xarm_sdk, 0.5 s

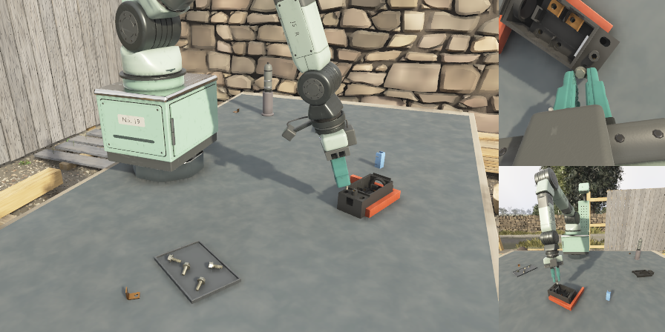R 489 -52 73, 25 13 -96, 37 -93 -3, 14. Camera 638 -919 476, -36 84 -40, 92 39 -1
arm.set_servo_cartesian([488.7, -52.0, 72.9, -178.4, -16.0, 21.4])
arm.set_gripper_position(123)

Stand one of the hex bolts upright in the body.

arm.set_servo_cartesian([489.1, -56.7, 72.2, -177.7, -16.2, 21.2])
arm.set_gripper_position(79)
